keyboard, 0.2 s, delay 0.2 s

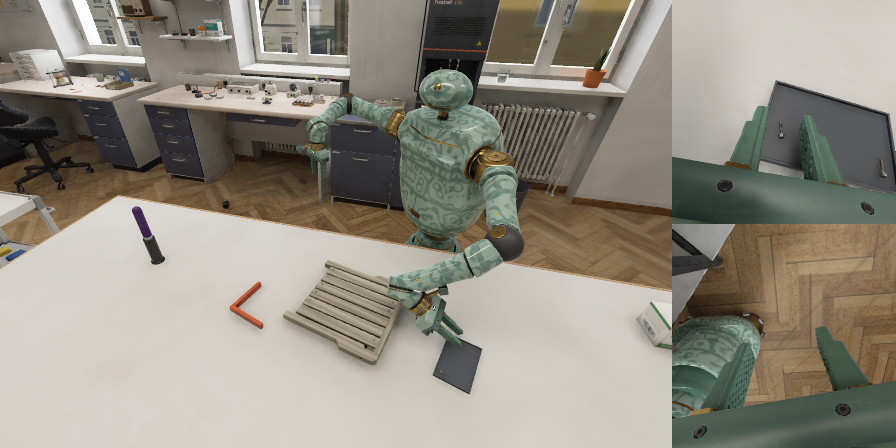R -78 672 1335, 0 100 0, -62 0 78, 58. L 344 788 553, 75 53 -39, -46 0 -89, 30. Base. Camera 823, 0 58 81, 100 0 0

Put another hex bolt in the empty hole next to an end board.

L> x16
